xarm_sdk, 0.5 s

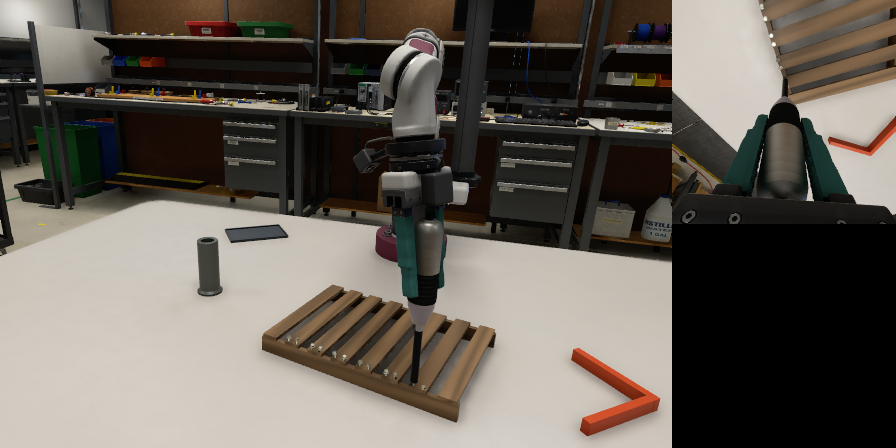R 568 88 179, 11 16 -98, -82 58 0, 36. Camera 1126 136 428, -91 -27 -31, -29 96 3
arm.set_servo_cartesian([567.7, 88.1, 178.7, 180.0, 11.2, -125.4])
arm.set_gripper_position(386)

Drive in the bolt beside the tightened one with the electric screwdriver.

arm.set_servo_cartesian([567.8, 88.1, 175.4, 180.0, 10.9, -125.4])
arm.set_gripper_position(280)
